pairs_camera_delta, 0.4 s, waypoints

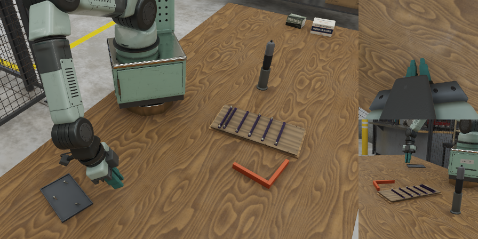R -176 175 939, 34 63 70, 11 71 -69, 12. Camera 809, 1 -76 -65

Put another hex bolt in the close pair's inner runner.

position x=-117 y=+32 z=-16 rotation rx=-4.7 ry=+11.0 rz=-2.5
